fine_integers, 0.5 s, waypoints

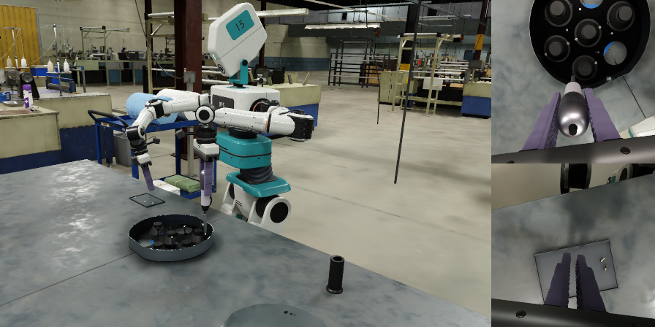R 431 -136 818, -23 1 -97, 7 100 0, 10. L 399 378 962, 1 0 -100, -10 -100 0, 36. Base. Camera 931 1531 1409, -49 -83 -27, -86 50 3
43146,-13608,81841,-981,-29030,-103,964,39929,37763,96203,-31351,1541,-138,3565,0,0,0

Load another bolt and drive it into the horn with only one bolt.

42923,-14748,79185,-4337,-27654,-729,982,39876,37679,96180,-31436,1537,-154,42,-8,14,5
